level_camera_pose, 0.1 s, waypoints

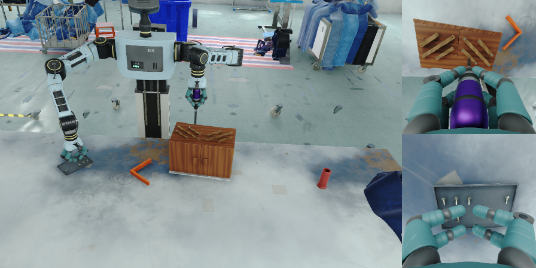R -585 1051 1282, 3 100 -2, -68 0 -73, 10, tips 19 -13 109, 19 13 109, -19 13 109, -19 -13 109. L 10 711 1321, 0 100 0, -100 0 1, 9, tips 18 12 129, 19 -13 130, -19 -6 129, -19 6 130. Base. Camera 1832, 3 56 83, 100 -5 0
R354763570503600498432500427010t500500500i500500500m500500500r500500500 L503678580500600500400500501009t500500500i500500500m500500500r500500500 B500500500

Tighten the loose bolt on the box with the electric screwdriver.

R354763570503600497432500426010t500501500 L498677586500600501400500502000t498474484i505540466m508523485r507474481 B500499500
